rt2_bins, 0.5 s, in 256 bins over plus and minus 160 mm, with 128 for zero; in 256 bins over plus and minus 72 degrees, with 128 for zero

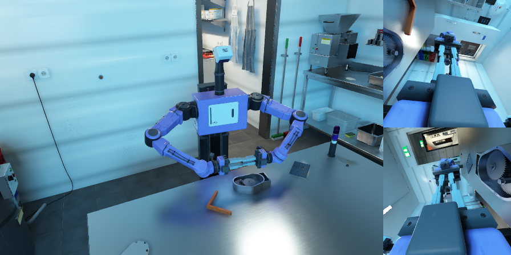R 473 -28 176, 1 100 0, -1 0 -100, 25. L 473 -4 176, 1 -100 0, 0 0 100, 16. Base. Camera 1581 -510 964, -88 18 -43, 22 97 -5

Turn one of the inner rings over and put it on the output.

0 127 109 127 124 128 128 188 128 136 128 128 128 128 220 128 128 128
